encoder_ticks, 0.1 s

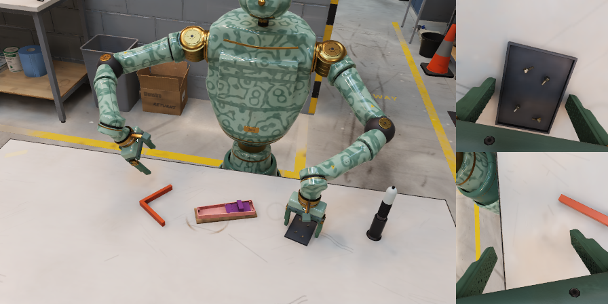R joints 61 70 -67 99 141 -106 -36, 379 -334 865, -34 41 -85, 94 13 -31, 98. L joints 70 39 -84 88 96 -92 60, 504 217 772, 0 0 -100, -31 -95 0, 94. Torso joints 298. Base. Camera 1409 75 1739, -79 -10 -61, -16 99 5
2737,2842,1288,3170,3647,846,1635,98,2849,2491,1090,3051,3138,999,2727,94,298,0,0,2048

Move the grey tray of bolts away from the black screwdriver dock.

2738,2841,1288,3170,3647,846,1635,98,2848,2489,1089,3048,3137,1001,2725,90,297,0,0,2048
